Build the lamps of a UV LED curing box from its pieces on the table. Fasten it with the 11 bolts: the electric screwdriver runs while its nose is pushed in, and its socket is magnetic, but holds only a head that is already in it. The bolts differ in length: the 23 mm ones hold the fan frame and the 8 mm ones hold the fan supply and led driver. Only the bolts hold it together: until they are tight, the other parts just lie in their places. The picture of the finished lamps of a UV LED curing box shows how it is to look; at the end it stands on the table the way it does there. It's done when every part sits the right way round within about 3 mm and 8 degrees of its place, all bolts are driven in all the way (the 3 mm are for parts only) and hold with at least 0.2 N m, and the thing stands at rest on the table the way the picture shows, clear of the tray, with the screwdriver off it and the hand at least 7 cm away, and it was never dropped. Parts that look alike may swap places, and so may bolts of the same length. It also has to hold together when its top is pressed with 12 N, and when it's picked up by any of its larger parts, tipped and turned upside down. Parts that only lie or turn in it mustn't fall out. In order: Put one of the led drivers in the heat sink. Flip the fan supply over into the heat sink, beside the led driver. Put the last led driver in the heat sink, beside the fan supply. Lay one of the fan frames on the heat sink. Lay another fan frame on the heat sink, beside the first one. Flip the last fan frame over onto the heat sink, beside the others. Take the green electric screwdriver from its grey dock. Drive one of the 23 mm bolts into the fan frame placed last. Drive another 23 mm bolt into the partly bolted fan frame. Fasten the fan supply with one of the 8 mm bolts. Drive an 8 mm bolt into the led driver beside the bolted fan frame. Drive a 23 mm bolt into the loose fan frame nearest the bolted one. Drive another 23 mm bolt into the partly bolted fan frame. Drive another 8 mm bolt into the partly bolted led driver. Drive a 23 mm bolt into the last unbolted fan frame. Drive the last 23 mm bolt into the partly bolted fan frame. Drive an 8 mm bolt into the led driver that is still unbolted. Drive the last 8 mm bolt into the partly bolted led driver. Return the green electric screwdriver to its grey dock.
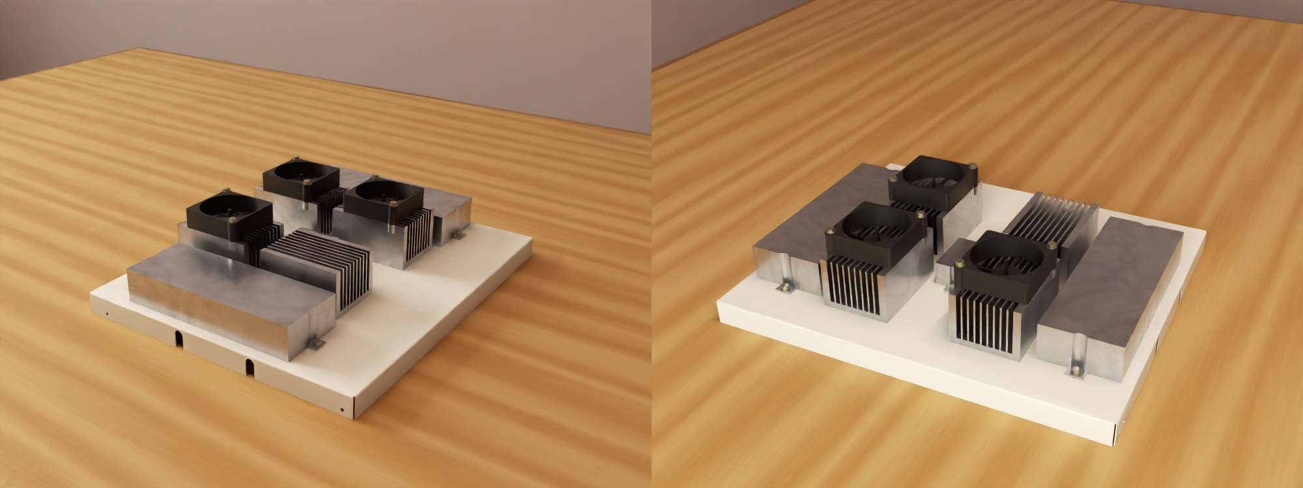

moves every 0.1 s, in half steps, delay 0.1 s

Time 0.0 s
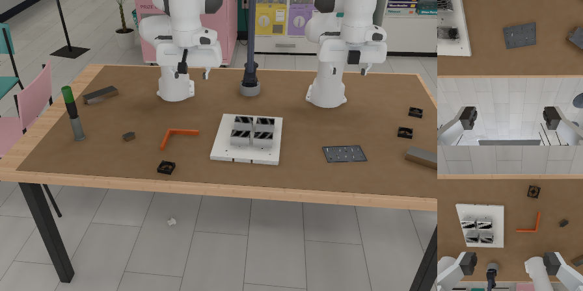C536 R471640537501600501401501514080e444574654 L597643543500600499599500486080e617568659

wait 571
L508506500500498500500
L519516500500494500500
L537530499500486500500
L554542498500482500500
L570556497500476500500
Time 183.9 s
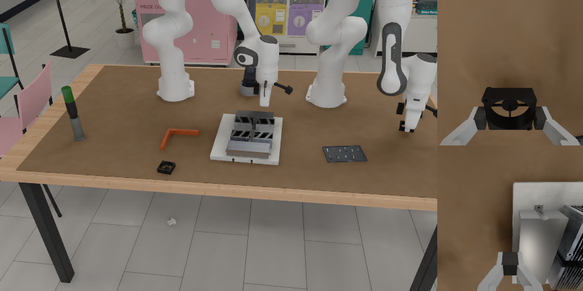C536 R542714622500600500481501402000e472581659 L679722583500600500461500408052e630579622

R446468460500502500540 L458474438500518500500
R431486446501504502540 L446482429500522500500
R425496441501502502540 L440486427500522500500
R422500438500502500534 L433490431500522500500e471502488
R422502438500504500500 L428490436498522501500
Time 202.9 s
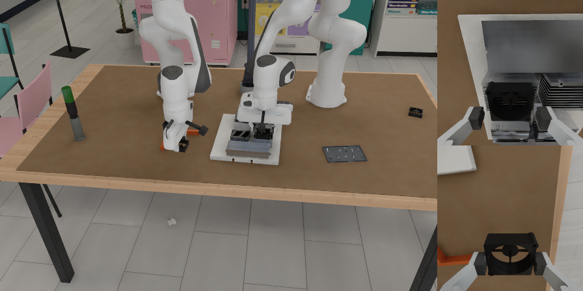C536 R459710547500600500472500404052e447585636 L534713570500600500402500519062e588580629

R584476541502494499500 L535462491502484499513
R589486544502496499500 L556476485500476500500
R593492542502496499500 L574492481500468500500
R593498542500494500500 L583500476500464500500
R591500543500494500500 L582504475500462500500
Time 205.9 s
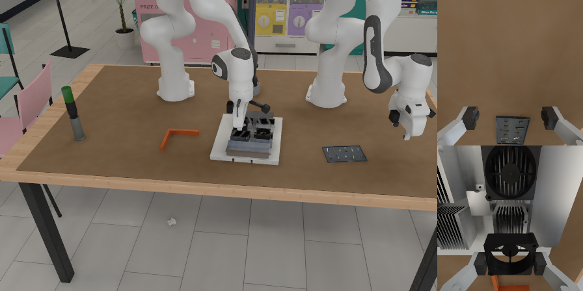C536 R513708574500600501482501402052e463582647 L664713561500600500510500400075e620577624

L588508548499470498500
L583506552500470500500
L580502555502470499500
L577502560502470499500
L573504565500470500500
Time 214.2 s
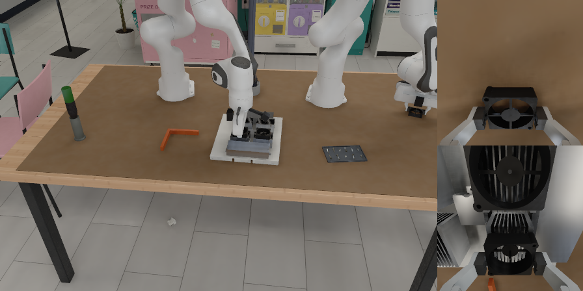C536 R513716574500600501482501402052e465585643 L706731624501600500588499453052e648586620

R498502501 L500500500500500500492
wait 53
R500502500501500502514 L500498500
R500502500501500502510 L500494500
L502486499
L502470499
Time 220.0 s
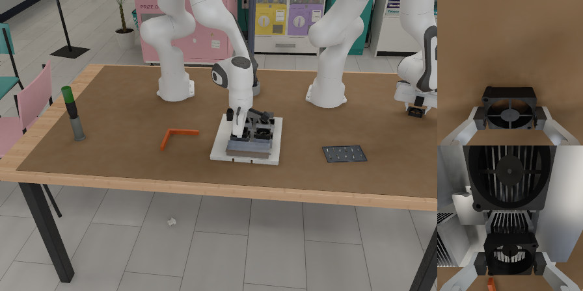C536 R513717574500600500482500402056e465585643 L706731624500600500588499453052e648585620

L499456496501502502500
L494448487501504504500e454466533
L486448475501508510500
R500494500 L472454456501514516500
R500488500 L459460442501518523500
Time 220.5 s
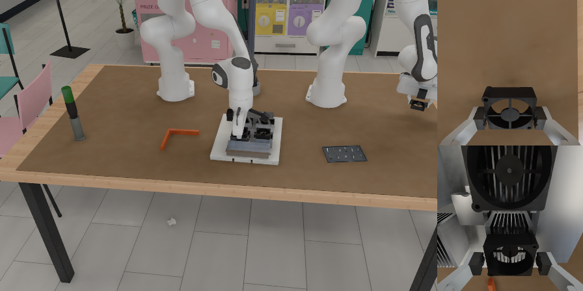C536 R513717574499600501482501402062e466586642 L705720621497600500587503450052e639578628

R500474500 L449468430501520525500
R498462501499500498500 L446472427499520525500
R497452499500500492500 L439474425499518525500
R496452499500500487513 L435472424498518526500
R494458500498500480500 L429474428498518526500
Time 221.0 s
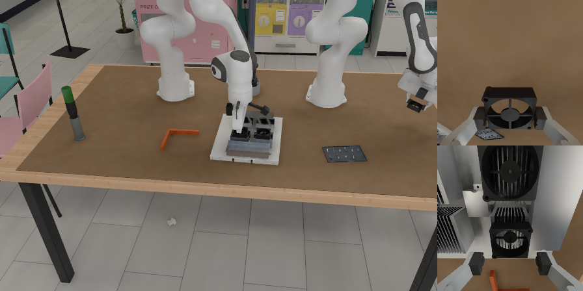C536 R513709574502600500482501402062e462582646 L692711604476597504575521437052e633574635

R491462499496500472500 L425478433497516524500
R489468497496500466500 L420480439494514523500
R489470499495498464500 L420480445494514521500
R487474500494500462500 L419480448494512521500
R487474498494500462500 L415482449494512521500
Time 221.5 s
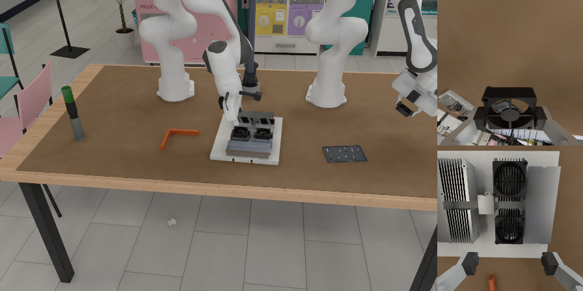C536 R510699573527596497483502401075e454577652 L672706587458590506559533426052e630573636

R486474496495500464500 L412482452494512521500
R488472495495500464500 L408482453494512521500
R488472495496500461500 L409480455494510521500
R488472495496498461500 L407480458494510521500
R487470493494498462500 L408480459493510519500
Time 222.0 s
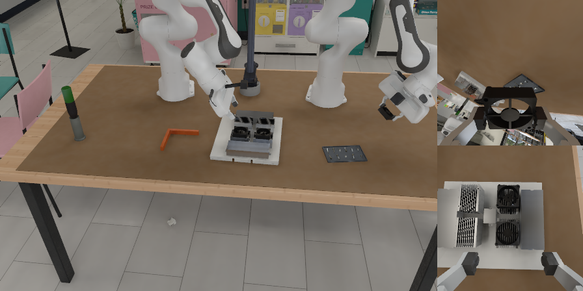C536 R507692573558581492484502401075e449574656 L649701575443582508544539419052e627572636

R488468489494500462500 L407480462493510519500
R488470487496500461500 L405480463491510519500
R485470486496498461500 L403480463491508519500
R483470486494498462500 L399480466491508519500
R484470490494500462500 L401482470491508519500
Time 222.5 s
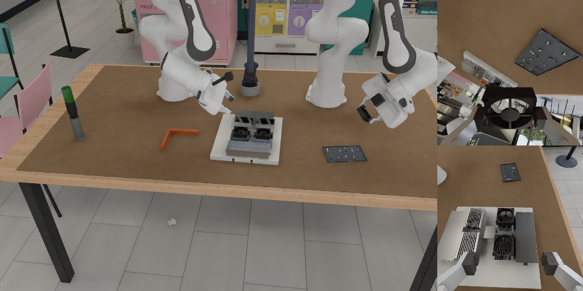C536 R504684570582556488485501401075e445573657 L624696565432572510530540413052e623572635

R486472496496500459500 L402484476491508519500
R484472503496498459500 L406486481493506519500
R482472510494498462500 L405484483491506519500
R482470516494498462500 L405482483491506519500
R482472516495500464500 L404480486491506519500
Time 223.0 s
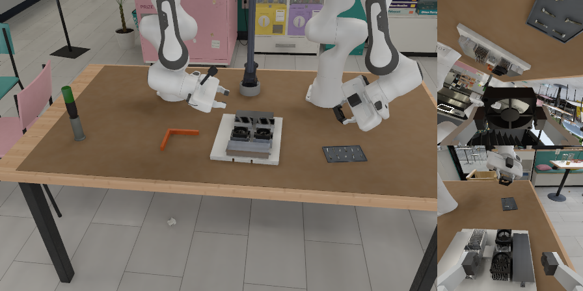C536 R500676569596525486486500401075e440574655 L599691559422561512516539409052e619573633

R481478514496500468500 L402482488491506519500
R489484512497498476500 L399482492489506520500
R494492508500498485500 L398480494489504520500
R497496505501498491500 L398480496489504520500
L399482498489504520500
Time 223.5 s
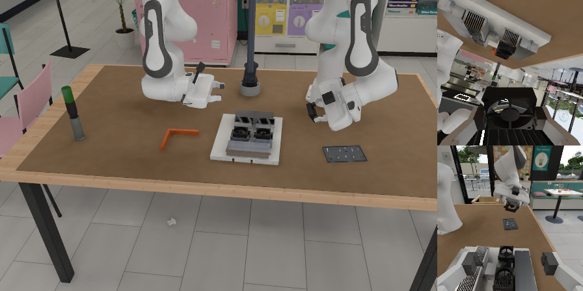C536 R496671572599501485485500401075e437575652 L573686557413548513504533406052e614573632

L401482504490504522500
L402480509488504523500
L402480514488504523500
L402480514488502523500
L403480518487502525500e467506496
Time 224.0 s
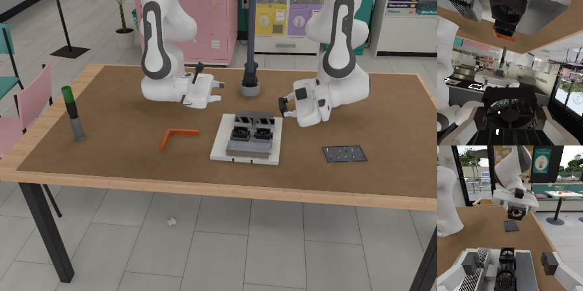C536 R496670572599499486486501401075e437575652 L547681559407533514494523403052e608574630

L404478521487502525500
L406478527485502526500
L411476530486500528500
L422478531487500527500
L433480527488500523500
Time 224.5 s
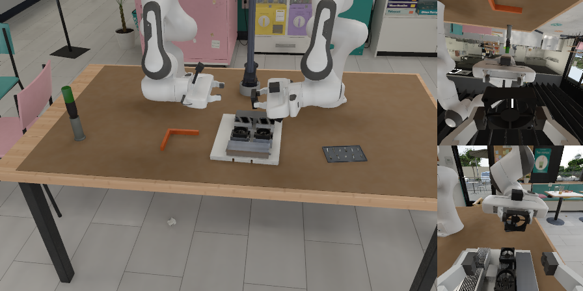C536 R496670572599499486486501401075e437575652 L522674565402513515487509401052e601576629

L452488521491500518500
L469492516493498513500
L488498508
L495500504
hold
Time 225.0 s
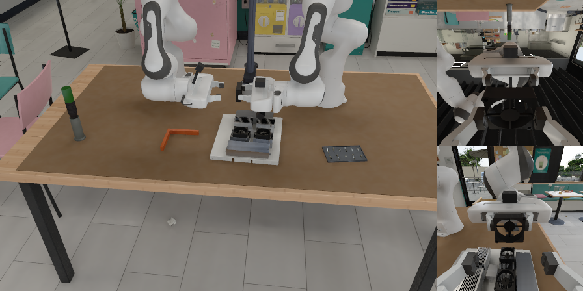C536 R496671572599499486486501401075e437575652 L511671571401500514486500401052e597577629

hold
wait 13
R502500499
R508500498
R518500497
R532502496
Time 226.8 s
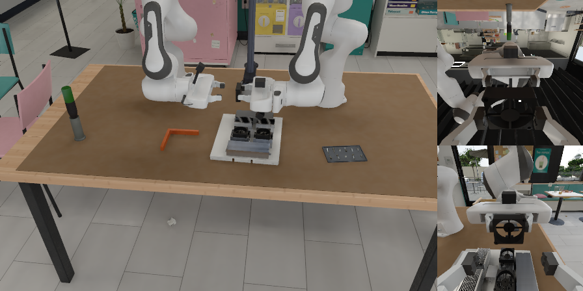C536 R497671572599499486486501401075e437575651 L511671571401501514486500401052e597577629

R542502495500502500500
R545502497
R541500496
R532500496
R522500497
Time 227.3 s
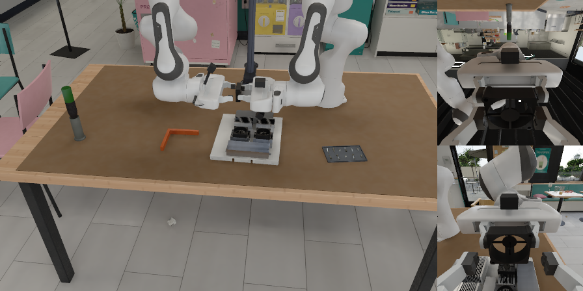C536 R507671571599499485485501401075e439576650 L511671571401501514486500401052e597577629

R514500498
R508500500
R504500499
hold
hold
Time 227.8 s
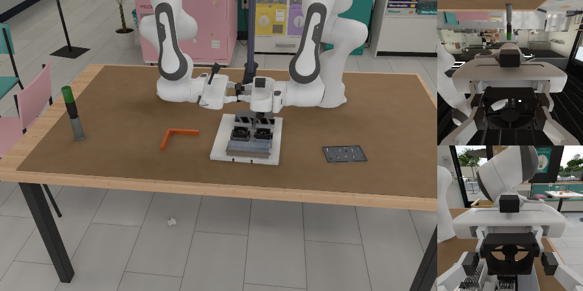C536 R510671571599499485485501401075e440577649 L511671571401500514486500401052e597577629

R500500500500500500473
hold
hold
hold
hold
R500500500500502500492
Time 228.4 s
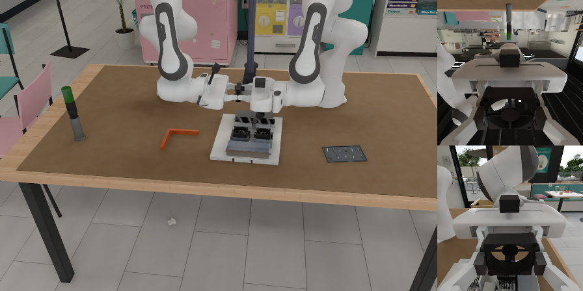C536 R510671571599499485485501401053e440577649 L511671571401501514486500401052e597577629

hold
R499500498500500500500
hold
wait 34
L501500502500500500522
hold
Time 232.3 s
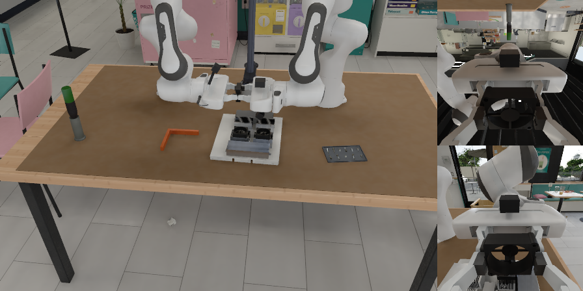C536 R510671571599499485485501401052e440577649 L511671571401501514486500401052e597577629

hold
L500500500
hold
hold
hold
L506500498
